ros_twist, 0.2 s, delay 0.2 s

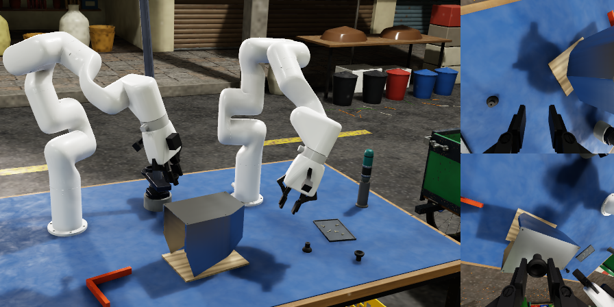R 366 -82 284, 1 32 -95, -54 80 26, 29. L 454 267 168, 0 -43 -90, -45 -80 39, 34. Camera 1766 -600 882, -84 42 -34, 43 90 5

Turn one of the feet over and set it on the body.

right_twist: {linear: {x: -0.022, y: -0.025, z: -0.056}, angular: {x: -0.55, y: 0.01, z: -0.07}}
right_gripper: {position: 0.001}
left_twist: {linear: {x: 0.025, y: 0.103, z: -0.087}, angular: {x: 0.66, y: 0.03, z: 0.18}}
left_gripper: {position: 0.034}
